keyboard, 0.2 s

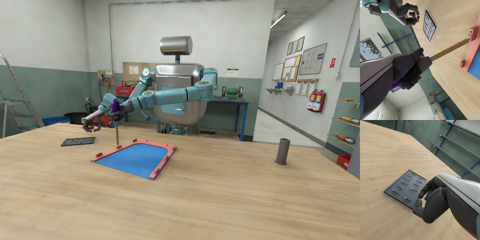R -495 320 906, 10 95 -28, -93 -1 -37, 0, tips 18 36 106, 19 57 108, 6 44 74. L -316 190 704, -39 38 -84, 90 -4 -43, 0, tips 66 -96 79, 21 -30 77, 5 -27 63. Base. Camera 353, 1 24 97, 100 -4 0

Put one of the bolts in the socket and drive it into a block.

-
